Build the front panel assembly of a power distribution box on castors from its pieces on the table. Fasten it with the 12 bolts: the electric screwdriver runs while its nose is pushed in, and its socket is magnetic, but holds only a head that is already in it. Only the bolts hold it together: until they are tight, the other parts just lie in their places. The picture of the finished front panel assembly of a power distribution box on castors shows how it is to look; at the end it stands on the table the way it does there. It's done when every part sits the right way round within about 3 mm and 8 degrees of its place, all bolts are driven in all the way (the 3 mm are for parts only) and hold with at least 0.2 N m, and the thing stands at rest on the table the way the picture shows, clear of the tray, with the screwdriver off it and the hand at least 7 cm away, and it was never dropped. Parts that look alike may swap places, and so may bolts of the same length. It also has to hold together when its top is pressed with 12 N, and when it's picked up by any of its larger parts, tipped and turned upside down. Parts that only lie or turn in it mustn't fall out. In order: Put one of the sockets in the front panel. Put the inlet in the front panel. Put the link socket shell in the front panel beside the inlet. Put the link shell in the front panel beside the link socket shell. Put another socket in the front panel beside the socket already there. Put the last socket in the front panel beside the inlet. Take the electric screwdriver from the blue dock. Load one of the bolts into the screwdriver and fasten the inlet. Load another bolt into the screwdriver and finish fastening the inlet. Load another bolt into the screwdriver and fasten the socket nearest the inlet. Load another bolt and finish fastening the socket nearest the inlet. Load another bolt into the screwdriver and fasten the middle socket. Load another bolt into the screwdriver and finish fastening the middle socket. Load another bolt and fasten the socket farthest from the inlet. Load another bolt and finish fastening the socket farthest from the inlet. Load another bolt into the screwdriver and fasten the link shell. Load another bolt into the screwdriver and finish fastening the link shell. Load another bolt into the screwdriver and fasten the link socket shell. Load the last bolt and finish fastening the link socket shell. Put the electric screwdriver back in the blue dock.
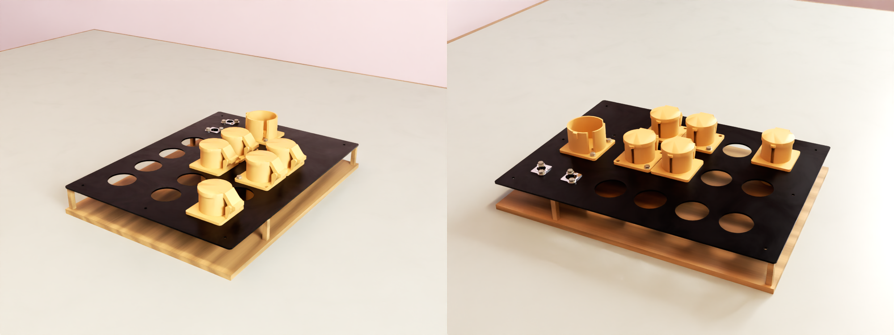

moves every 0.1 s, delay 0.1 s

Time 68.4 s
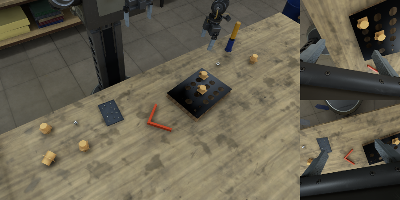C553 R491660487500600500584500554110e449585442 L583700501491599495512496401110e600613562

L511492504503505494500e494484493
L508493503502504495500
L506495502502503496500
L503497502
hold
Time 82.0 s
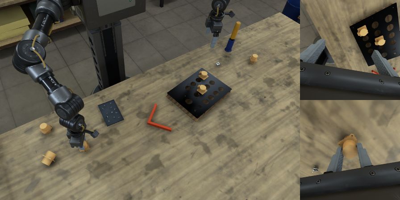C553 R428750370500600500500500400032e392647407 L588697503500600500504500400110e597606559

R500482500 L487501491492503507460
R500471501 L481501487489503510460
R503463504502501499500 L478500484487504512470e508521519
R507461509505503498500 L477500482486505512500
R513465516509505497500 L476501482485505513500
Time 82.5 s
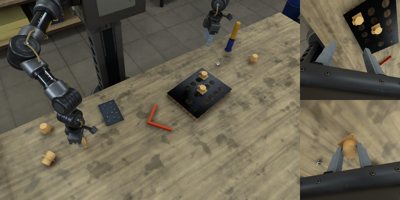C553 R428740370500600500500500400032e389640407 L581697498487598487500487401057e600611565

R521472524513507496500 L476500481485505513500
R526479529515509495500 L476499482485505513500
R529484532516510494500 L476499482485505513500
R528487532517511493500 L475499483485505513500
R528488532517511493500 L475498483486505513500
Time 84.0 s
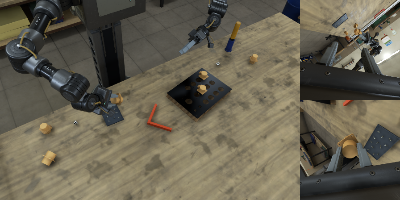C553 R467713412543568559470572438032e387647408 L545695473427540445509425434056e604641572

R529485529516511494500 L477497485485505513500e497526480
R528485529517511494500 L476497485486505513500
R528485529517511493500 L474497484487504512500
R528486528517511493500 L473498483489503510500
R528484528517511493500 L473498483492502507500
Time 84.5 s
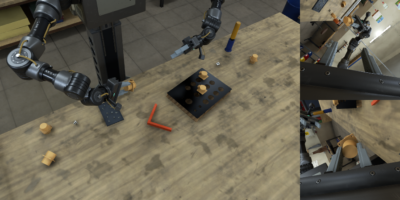C553 R481706426560546566470589466032e383660411 L534693466417510445522415452056e602655562

R528484528517511493500 L474498484496501504500
R527485528516511493500 L477499486498500502500
R528485528517511493500 L482499489e497503483
R528485526517511493500 L490500494
R528484526516511493500
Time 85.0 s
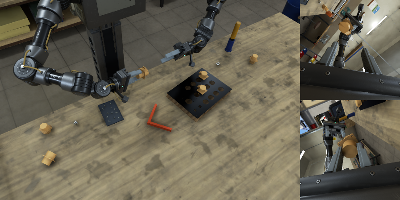C553 R495698439576520562477597497032e380677417 L522693458416500446527413458056e599662552

R523485521513509494500 L499500500
R517490517510507496500
R510495509507504497500
R504498504
hold
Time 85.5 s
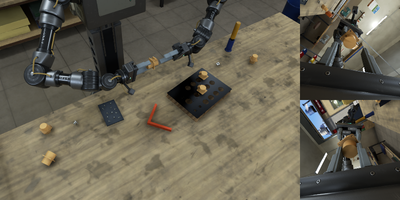C553 R505693448584501554486597520032e383690424 L521693458416500446527413458056e599662550

hold
hold
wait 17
L498500499502500501500
L496500497505500503500
L493500495509500505500
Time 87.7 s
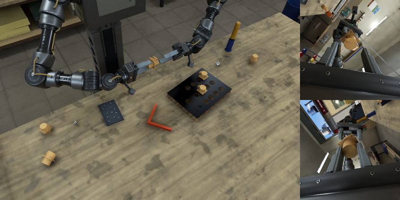C553 R505692448584500554487597521032e383691424 L520693457416500446528414457056e599662550

L490500493512500506500
L488499492514500507500
L489499492514500507500
L489500493511500506500
L490500494507499504500
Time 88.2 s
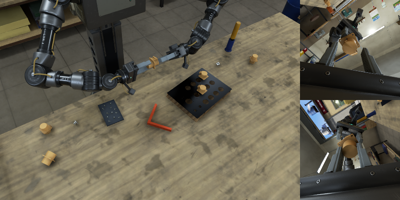C553 R505692448584500554487597521032e383691424 L515693454416502447536429440056e598663547

L492500495
L494500496
hold
L498500499
hold
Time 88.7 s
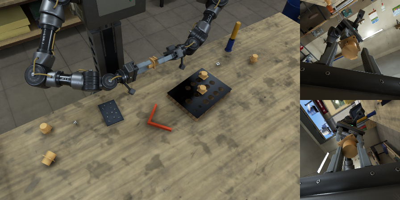C553 R505692448584500554487597521032e383691424 L512693452416502446538432437056e596664544

L499500500500500500460
L500500500500500500460
L500500500500500500460
L500500500500500500460
L500500501500500500462
hold
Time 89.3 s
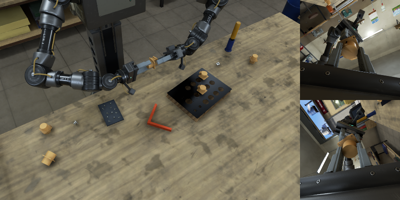C553 R505693448584500554487597521032e383691424 L512693452416502446538432437036e596665543

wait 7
R500500500500501500515
hold
hold
L500499500
hold
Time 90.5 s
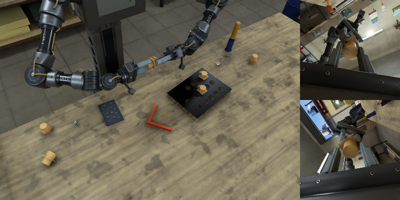C553 R505693448585500553487597521047e383691424 L512693452416502446538432437036e596665544

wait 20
R498499499 L502499501
R493499496 L506499504
R486500491 L512500508500501498500
R479500485 L518503512500503495500
R477500478499500502500 L521506511499506490500
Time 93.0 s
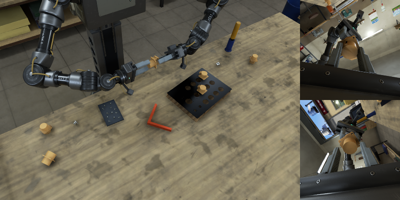C553 R503692447585500553487597521047e380690424 L514693453416503446538432437036e597664546

R481501469498501506500 L519509508499508486500e505474499
R490502462496502510500 L515510505499509484500
R499503455494503514500 L513511503499510483500
R505504452493504517500 L513512503499510482500
R508503450493505519500 L514512503499510482500
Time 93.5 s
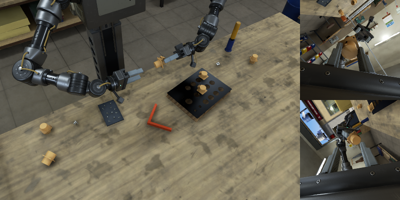C553 R495693431585513551476596517047e375680420 L523697457412521457513425435036e599652545

R507503451493505519500 L514512504499509482500
R505503450493504519500 L513512504499510482500
R502503452493504519500 L513511503499510482500
R498503452493505519500 L514512503499510482500
R493503453492505519500 L514512503499510483500
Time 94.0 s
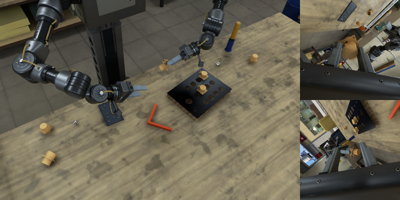C553 R498695407580544542448585510047e387663411 L530703459417547470479424438036e598639538

R486502456492504519500 L515512503499509483500
R477501461493504519500 L515511503499509482500
R468501468493505519500 L514511503498510482500e491480485
R460502476493505519500 L514511503498510482500
R454502485492504519500e487473500 L515511503499510482500e491487487
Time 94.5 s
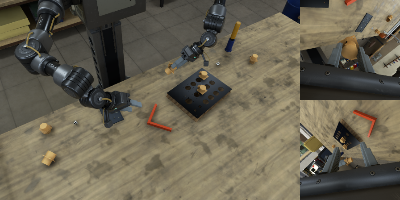C553 R489696386564571530424565506047e397644407 L537709460430569481448434446036e594628531

R452502494492504519500e480471501 L516510503499509482500
R451501501493504519500e476470502 L516510503499509482500e492493488
R452500507493504518500e477469504 L516509502499509482500
R450501510493504519500e478468506 L516511502499509483500e491495488
R450500512493504519500e480464508 L516509501499510483500e491493488
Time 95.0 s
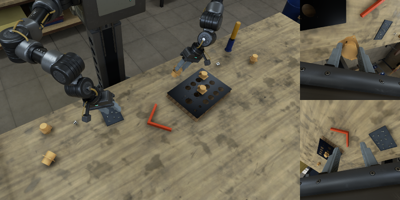C553 R466697383540590516408539507047e388631408 L545715461452587489423452458036e590622524

R448501514494505519500e483465509 L516510502499510482500
R449500515494504518500e485465510 L517508502499510482500e491494488
R452499514494504517500e490469509 L518509502498509482500e493499490
R460500512495503515500 L517511502498509483500
R472499509497502511500 L517513502499510482500
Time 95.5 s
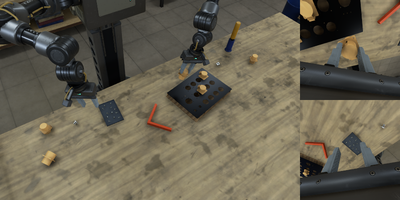C553 R441697390511599503401511511047e379614413 L553719462478597492406477474036e585620518

R484500505498501507500 L517516501499509483500e491504486
L515520500499509484500e494514487
L512525500499507487500e498523491
L508529501499504492500e500530494
Re500498501 L504528501
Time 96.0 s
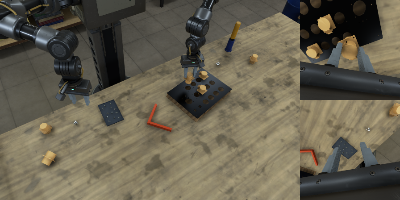C553 R433697393500600500401500513047e378611414 L561728462504600491401503489036e582624512

L501521501500500499500e502521498
L499512500
hold
L499502500
L500500500
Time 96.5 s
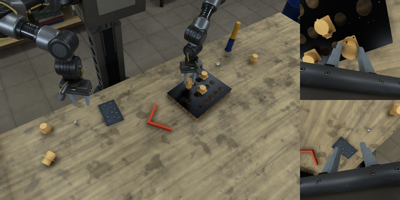C553 R433697393500600500401500513047e378610413 L562738462507599491401506490036e582633511

hold
hold
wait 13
L500501501
L500502501
L500503501
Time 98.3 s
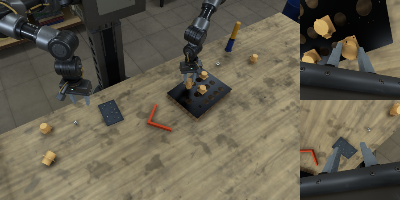C553 R433697393500600500401500513047e378610413 L562738462507599491401506490036e582633511

L500504501501500500500
L500504501
L500503500
L500503500
L500503500
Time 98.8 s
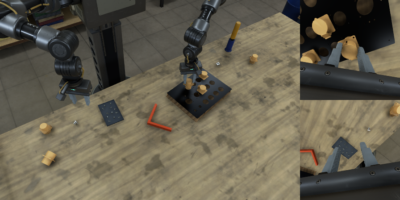C553 R433697393500600500401500513047e378610413 L562740462507599492401506490036e582635511

hold
L499501501
L499501501
L499501502
L499501501
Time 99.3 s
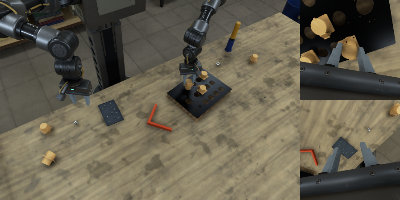C553 R433697393500600500401500513047e378610413 L562741462507599492401506490036e582635511

hold
L500501501501500501500
L501501500503500503500
L501501499504500504500
L501501499505500504500
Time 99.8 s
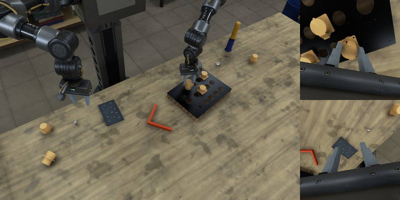C553 R433697393500600500401500513047e378610413 L562741462505600494401504490036e582636511

L501501498505500504500
L502501498505500504500
hold
hold
L500500500500500500500
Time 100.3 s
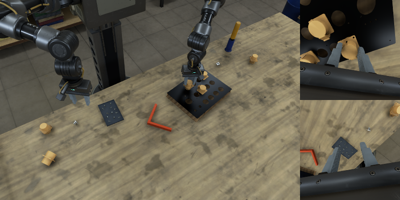C553 R433697393500600500401500513047e378610413 L563742462500600501400500491036e580637508

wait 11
L500500500
L500502500
L500505500
L500508501
L500510501
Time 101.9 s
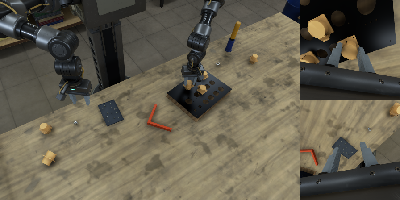C553 R433697393500600500401500513047e378610413 L563743461500600501400500490036e580638508

L500510501
L500509500
L500506500
L500504500
hold
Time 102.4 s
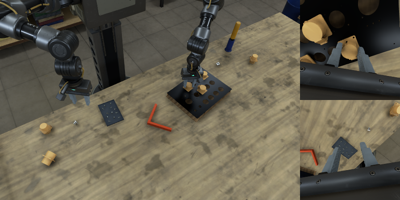C553 R433697393500600500401500513047e378610413 L563747461500600501400500490036e579641507

hold
R500500500
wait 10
L500501501500500500514
L500501501500500500505
hold
L500500500
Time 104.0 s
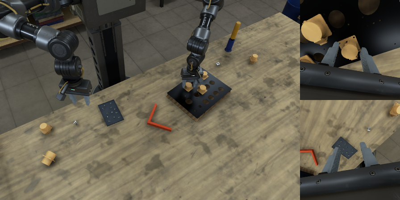C553 R433697393500600500401500513047e378610413 L563748462500600501400500490044e579641508

hold
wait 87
R499500500500500500512 L500499500
R497503497500501500500 L500495500
R493507493500502500500 L500490500
R485514486500503500500 L500484500
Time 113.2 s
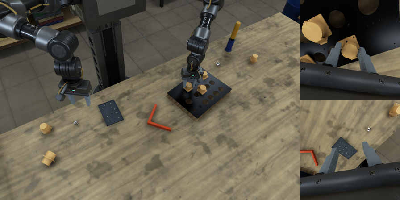C553 R432697392500600500401500514059e378611413 L563747462500600501400500491041e579641508

R478520480500504500500 L500478500
R472526473500505500500 L500469501
R469529469500506500500 L502461504
R466531467500506500500 L510456512500499500500
R466531467499506500500 L519457521500497500500e516466527
